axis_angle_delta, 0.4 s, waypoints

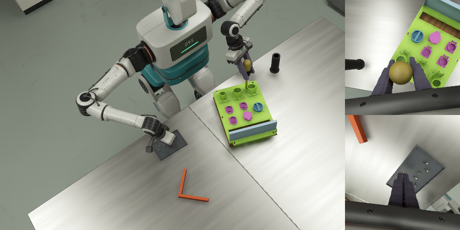R 403 -328 48, -1 22 -98, -92 -38 -8, 2. L 400 137 170, 37 10 -92, 26 -97 -1, 35. Base. Camera 1211 -631 1663, -49 21 -85, 58 80 -14

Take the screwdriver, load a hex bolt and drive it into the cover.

right position: 0.7 5.3 0.9; rotation: 0.21 -0.25 0.95 43.1; gripper: 0.0
left position: -0.1 0.0 -0.6; rotation: -0.85 0.53 -0.05 0.2; gripper: 2.4
base: 0.0 0.0 0.0
